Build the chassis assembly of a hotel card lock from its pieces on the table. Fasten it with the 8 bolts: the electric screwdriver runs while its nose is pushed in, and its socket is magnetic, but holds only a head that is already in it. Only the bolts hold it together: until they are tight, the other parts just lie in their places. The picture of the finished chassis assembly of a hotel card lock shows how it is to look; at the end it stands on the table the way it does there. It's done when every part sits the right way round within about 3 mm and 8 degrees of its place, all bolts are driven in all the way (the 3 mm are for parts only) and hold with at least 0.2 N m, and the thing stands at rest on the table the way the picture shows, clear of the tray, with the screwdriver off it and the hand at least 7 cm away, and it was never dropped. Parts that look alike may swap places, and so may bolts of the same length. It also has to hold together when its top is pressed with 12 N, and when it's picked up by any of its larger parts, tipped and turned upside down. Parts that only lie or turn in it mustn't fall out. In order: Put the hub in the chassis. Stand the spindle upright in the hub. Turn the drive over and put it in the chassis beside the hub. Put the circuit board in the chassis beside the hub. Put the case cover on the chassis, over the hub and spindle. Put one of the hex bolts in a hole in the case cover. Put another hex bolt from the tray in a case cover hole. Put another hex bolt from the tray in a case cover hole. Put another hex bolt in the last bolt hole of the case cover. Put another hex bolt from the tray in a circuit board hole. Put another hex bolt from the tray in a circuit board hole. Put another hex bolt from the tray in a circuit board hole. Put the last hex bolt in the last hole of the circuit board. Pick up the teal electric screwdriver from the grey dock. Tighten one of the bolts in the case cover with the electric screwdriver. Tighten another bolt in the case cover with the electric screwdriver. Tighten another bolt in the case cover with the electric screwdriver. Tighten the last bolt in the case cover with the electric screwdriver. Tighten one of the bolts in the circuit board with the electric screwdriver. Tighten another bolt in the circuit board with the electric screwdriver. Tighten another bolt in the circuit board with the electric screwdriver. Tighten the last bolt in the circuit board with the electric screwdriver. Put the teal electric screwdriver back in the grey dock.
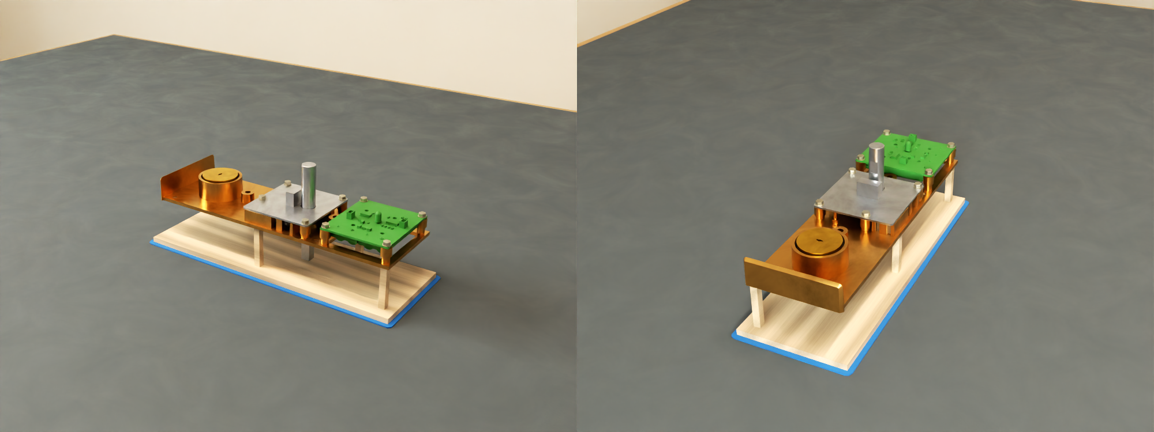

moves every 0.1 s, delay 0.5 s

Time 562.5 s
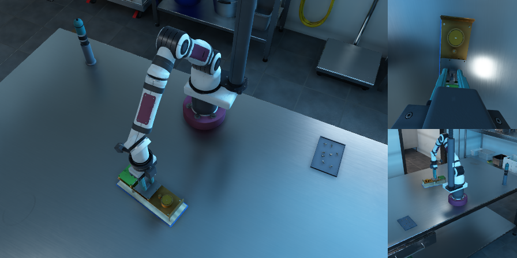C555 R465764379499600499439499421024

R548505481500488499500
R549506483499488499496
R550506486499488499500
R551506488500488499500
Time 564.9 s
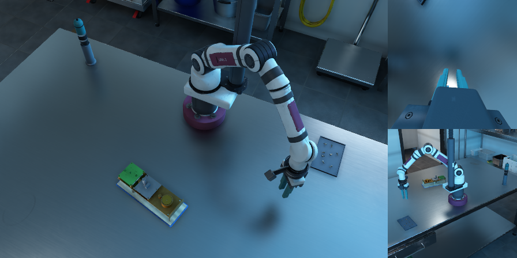C555 R582771381499600498529499404020

R537506544501488499500
R536506545500488499500
R534505546500488499500
R530505547501489499500
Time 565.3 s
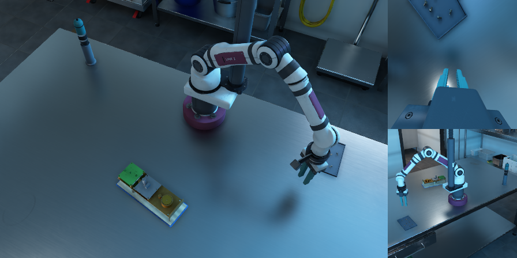C555 R598772393499600498543499410020

R524504542501491499500
R519504535501492499500
R513503524501494499500
R509502515
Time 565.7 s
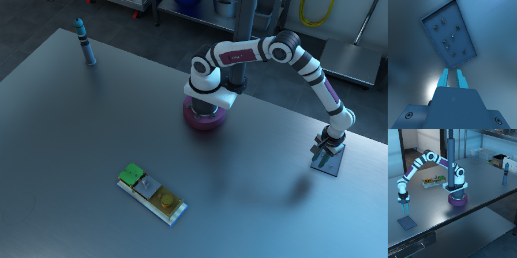C555 R615775414500600498559498420020

R505501508
R502500503500499500500
hold
R500500500
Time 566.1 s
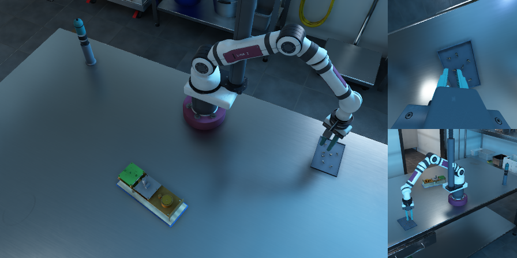C555 R622777428500600498568498427020

hold
hold
hold
hold
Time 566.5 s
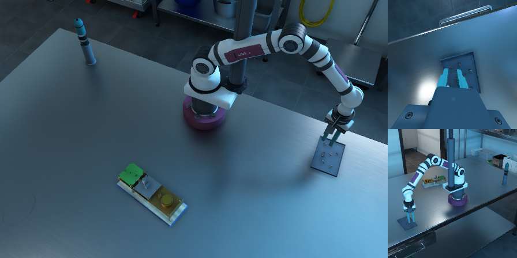C555 R624777430500600498569498428020

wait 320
R500498500500498500500
R500496500500495500500
R501494500500491500500
R501493500500486500500
R501493500499480500500
R500495500498475500500
R501498500498470500500
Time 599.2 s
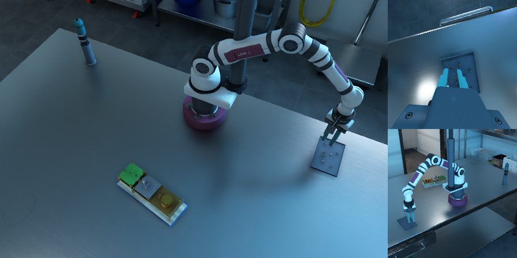C555 R624776430501600498573498431020

R501501500498467501500
R501502500498465501500
R502503500498465501500
R502503500498465501500
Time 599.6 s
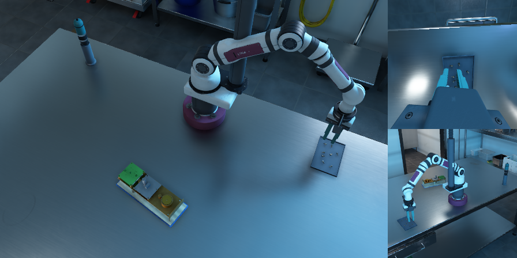C555 R624773430501600497590497457020

R501503500498464501500
R501503500498464502500
R501503500498465502500
R501503500498467502500
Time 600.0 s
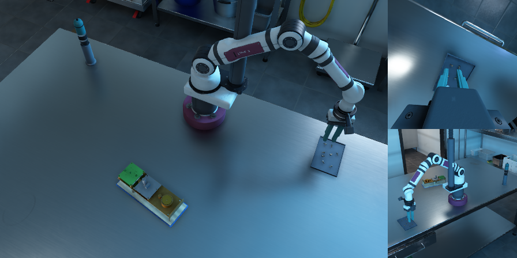C555 R624774430502600495600498499020

R501502500498470502500
R501502500498475502500
R501502500498481501500
R500502500499488501500
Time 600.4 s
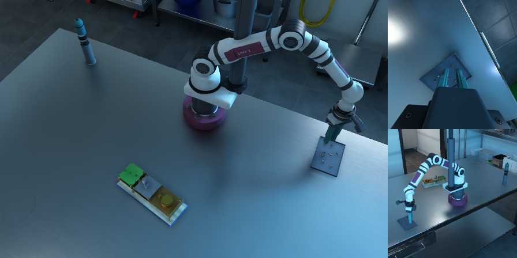C555 R624775429502600493588501548020

R500501500500493500500
R500500500500497500500
hold
hold
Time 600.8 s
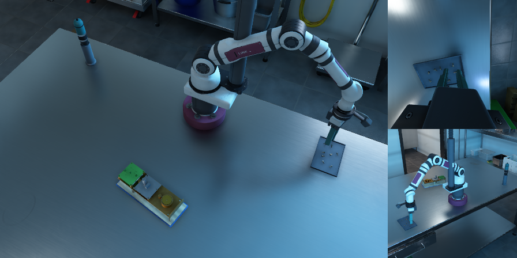C555 R625776429502600491564505577020

hold
hold
hold
hold
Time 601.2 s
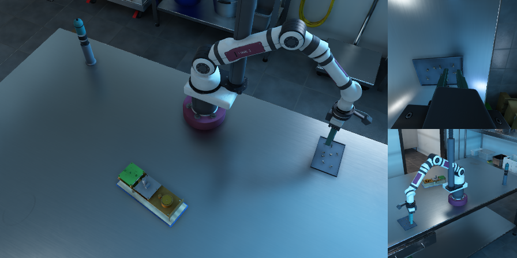C555 R625776428503600491559506580020

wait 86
R500500500500501500491
R500501500500505500500
R500501500500509499500
R500500500501514498500
R500500500501517498500
R500500500501519498500
R500500500501519499500
R500500500501519499500
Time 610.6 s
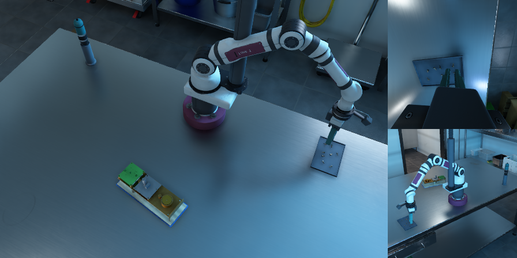C555 R625777429503600491566505575011

R500501500501519498500
R500501500501519498500
R500501500501519498500
R500501500500519499500
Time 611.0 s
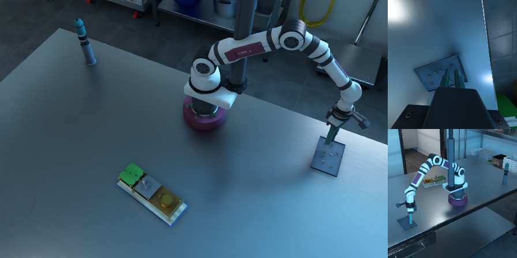C555 R624777429503600492584502554011

R499500500500519499500
R500500500501519499500
R500500500501519498500
R500501500501519498500
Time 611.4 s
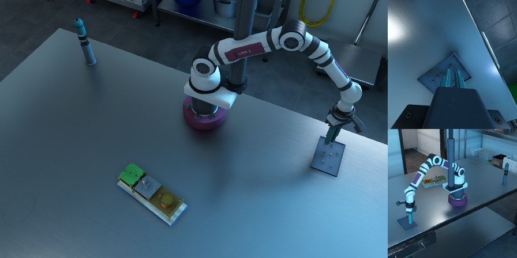C555 R624777429503600492596499529011

R500500500501519499500
R500501500501519499500
R501501500501519499500
R501500500501519498500
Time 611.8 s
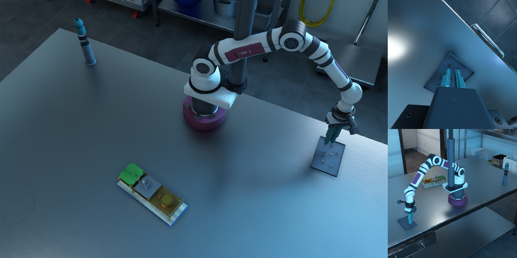C555 R624777430503600492600497502011

R500500500500519498500
R500500500500519499500
R500500500501518499500
R500500500501518499500
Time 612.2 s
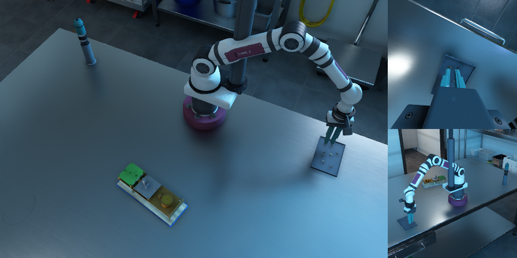C555 R625778430503600493597496478011

R500500500501519499500
R501501501501519499500
R501501500501519499500
R500501500501519499500
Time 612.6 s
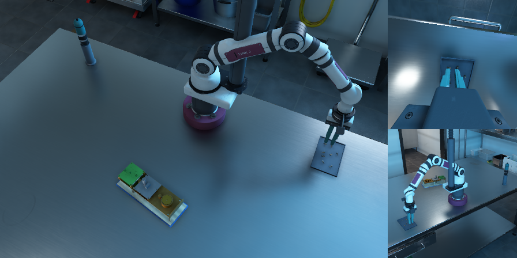C555 R625778430503600493586494449011

R500500500501519499500
R500500500501519499500
R500500500501519499500
R500501500501519499500
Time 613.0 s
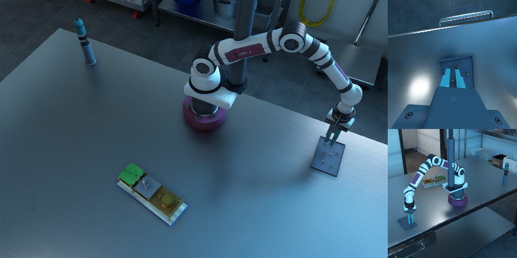C555 R626778430503600494571494430011

R500500500501519499500
R500500500501519499500
R500500500501519499500
R500501500501519499500
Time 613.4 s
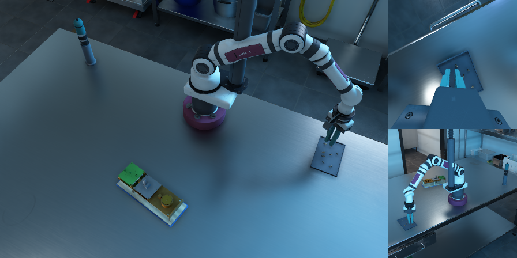C555 R626778430502600494549494413011

R500501500501519500500
R500500500501519500500
R500500500501519499500
R499501500501519499500
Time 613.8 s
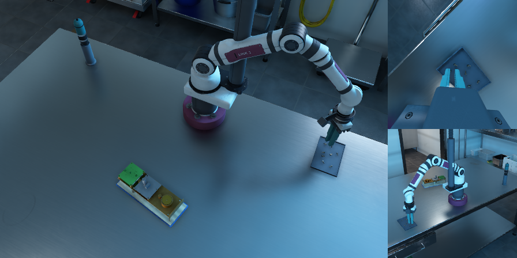C555 R626778430502600495523495403011

R499501500501519500500
R500500500501519500500
R500500500501519499500
R500501500501519499500
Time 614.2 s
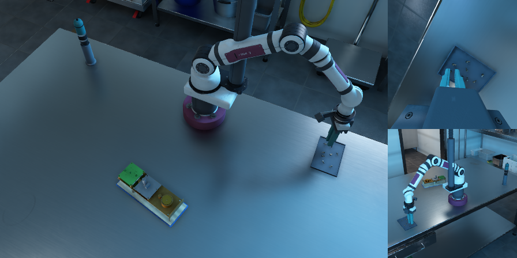C555 R627778430502600496496496400011

R500500500501519500500
R500500500501518500500
R500500500501519500500
R500501501501519500500
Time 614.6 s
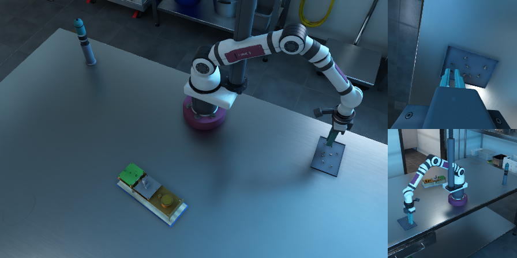C555 R627779430502600497465498406011

R500500501501519500500
R500500500501519499500
R500500499501519499500
R500500500501519500500
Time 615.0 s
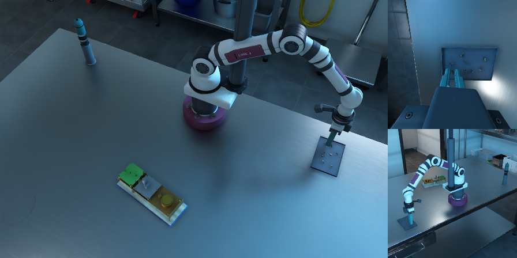C555 R627779430501600498444499417011

R500500501501519500500
R500501501501519500500
R500501500501519500500
R500501500501519500500
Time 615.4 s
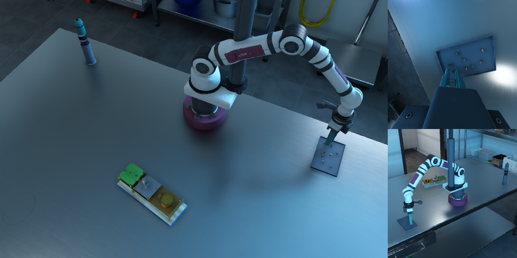C555 R627779429502600499421501438011

R500500500501519500500
R500500500501519500500
R500500500501518500500
R500501500501519500500
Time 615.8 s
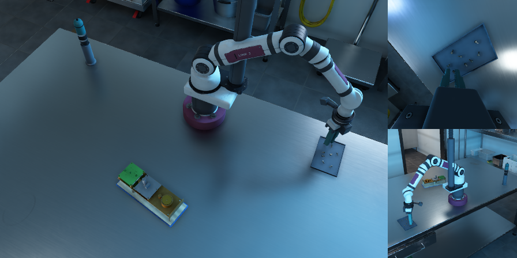C555 R627779429501600500409501459011

R500501500501519500500
R500501500501519500500
R500500500501519500500
R499500500501519500500
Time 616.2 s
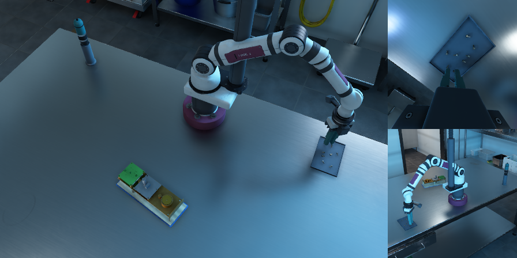C555 R627779429501600501401501486011

R499500500501519501500
R500501500501519501500
R501501500501519500500
R500500500500519500500
